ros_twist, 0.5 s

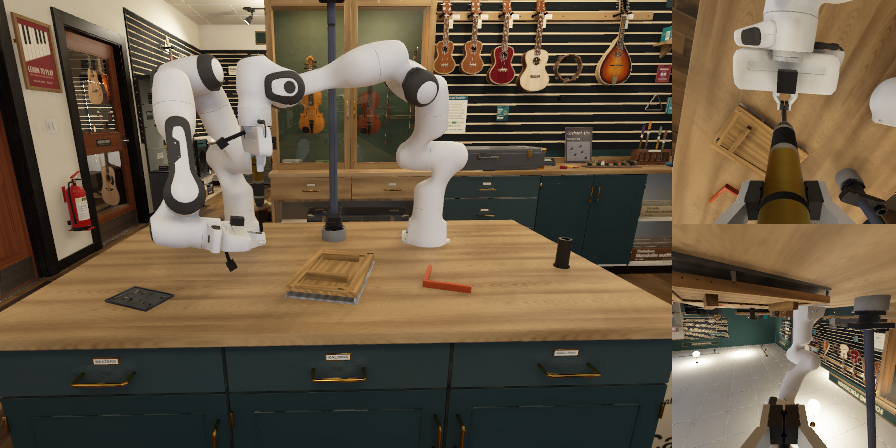R 403 -229 138, -34 93 -17, -94 -34 0, 2. L 400 -217 342, 0 -1 -100, -91 -40 1, 31. Camera 1476 -18 463, -97 2 -26, 2 100 -1

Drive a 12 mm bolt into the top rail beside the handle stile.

right_twist: {linear: {x: 0.000, y: 0.000, z: 0.000}, angular: {x: 0.00, y: 0.00, z: 0.00}}
right_gripper: {position: 0.000}
left_twist: {linear: {x: 0.000, y: 0.000, z: 0.009}, angular: {x: 0.00, y: 0.00, z: 0.00}}
left_gripper: {position: 0.000}
